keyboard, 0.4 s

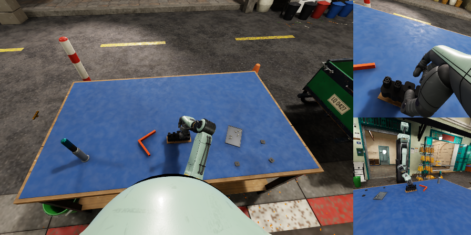R 18 792 500, -40 92 -5, -8 2 100, 22, tips 22 28 129, 22 85 130, 8 53 89, -14 49 79. Base. Camera 890, 0 79 61, 100 0 0

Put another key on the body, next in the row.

> r43
